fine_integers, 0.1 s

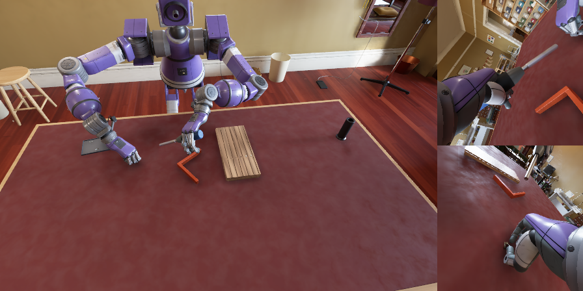R 531 -262 0, 1 0 -100, 55 84 0, 2, tips 17 35 107, 18 60 108, 6 43 74, -10 40 66. L 630 23 146, 53 10 -84, -62 73 -30, 0, tips 19 -68 114, 22 -74 125, 5 -43 121, -13 -61 121. Base. Camera 1218 14 789, -67 12 -73, 15 99 2
53063,-26247,-49,8973,29978,-17,208,1699,3459,10658,1820,6008,10828,601,4325,7411,-989,4013,6605,63048,2271,14575,-9801,23891,-1504,0,1891,-6753,11444,2174,-7449,12493,499,-4275,12097,-1260,-6124,12131,0,0,0

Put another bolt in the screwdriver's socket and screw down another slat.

53065,-26246,-449,8974,29968,-3,208,1706,3445,10659,1814,6001,10819,581,4360,7378,-987,4025,6561,63018,2262,14663,-9822,23918,-1526,0,2262,-9429,9251,2158,-6467,12405,499,-3675,11822,-1258,-6128,12135,1,-8,0
